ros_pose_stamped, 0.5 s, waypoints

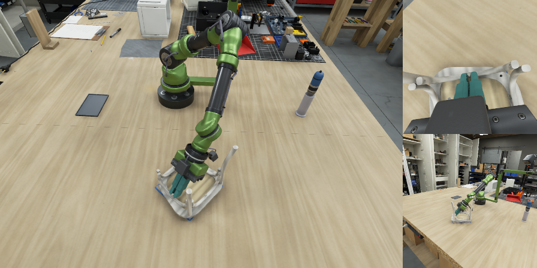R 513 49 46, 45 -41 -79, -66 -75 0, 6. Camera 835 110 656, -68 1 -73, -2 100 3
pose: {position: {x: 0.5133, y: 0.0491, z: 0.0459}, orientation: {x: 0.885, y: -0.335, z: 0.300, w: 0.116}}
gripper: {position: 0.0062}

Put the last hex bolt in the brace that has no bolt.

pose: {position: {x: 0.5139, y: 0.0500, z: 0.0415}, orientation: {x: 0.885, y: -0.335, z: 0.301, w: 0.116}}
gripper: {position: 0.0000}
